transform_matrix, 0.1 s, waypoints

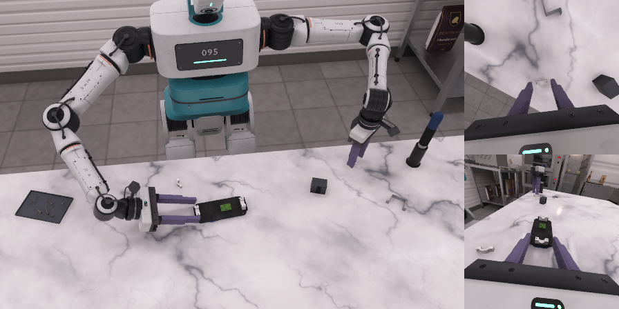R 484 -103 790, -6 93 -35, 100 6 0, 58. L 367 457 794, 0 0 -100, 62 -78 0, 48. Base. Camera 1164 -101 1821, -65 11 -76, 16 99 0
right matrix: -0.024 0.998 -0.056 0.484 0.352 0.061 0.934 -0.103 0.936 0.003 -0.353 0.790; gripper: 0.058
left matrix: 0.782 0.623 0.004 0.367 0.623 -0.782 0.003 0.457 0.005 0.000 -1.000 0.794; gripper: 0.048
base: 0.000 0.000 0.000

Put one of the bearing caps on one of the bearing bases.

right matrix: -0.017 0.998 -0.058 0.484 0.357 0.061 0.932 -0.104 0.934 -0.005 -0.357 0.791; gripper: 0.044
left matrix: 0.782 0.624 0.004 0.367 0.624 -0.782 0.003 0.457 0.005 0.000 -1.000 0.795
